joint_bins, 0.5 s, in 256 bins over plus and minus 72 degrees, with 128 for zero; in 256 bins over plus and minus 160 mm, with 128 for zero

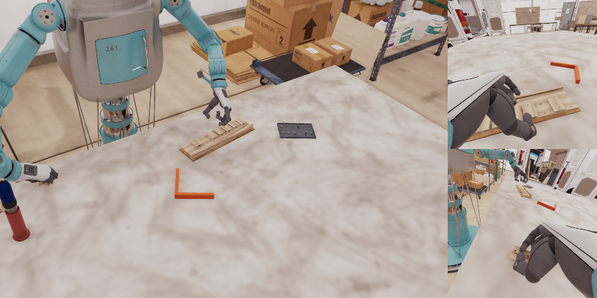R joints 35 52 -25 56 100 -92 -74, 398 -424 24, -36 20 -91, 44 90 2, 0, tips 18 36 106, 19 54 108, 7 45 63. L joints 4 42 -16 120 33 -50 59, 459 208 67, 12 -58 -81, -97 -23 2, 30, tips 16 -16 107, 16 -78 107, 7 -44 74. Torso joints 290. Base. Camera 1553 -586 1060, -61 47 -64, 58 82 6

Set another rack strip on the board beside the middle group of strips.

123 122 135 148 139 134 160 0 128 128 128 128 128 128 128 128 128 130 117 138 129 148 114 155 78 128 128 128 128 128 128 128 128 128 128 128 128 128
